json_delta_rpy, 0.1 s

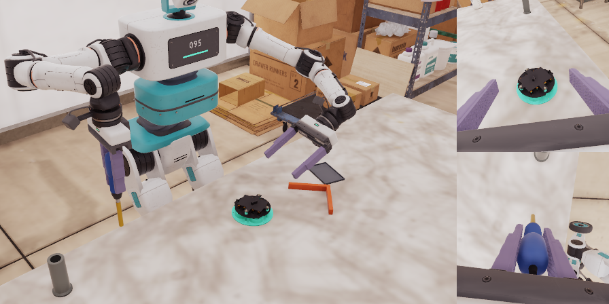R 437 -480 251, 0 0 -100, -99 10 0, 35. L 526 15 144, -15 -86 -48, -99 17 0, 122. Base. Camera 1320 -933 911, -63 58 -51, 67 74 1

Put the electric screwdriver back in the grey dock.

{"right": {"position": {"x": -2.7, "y": -23.2, "z": 1.6}, "rotation": {"roll": 0.0, "pitch": 0.0, "yaw": -5.9}, "grip": 0.19}}
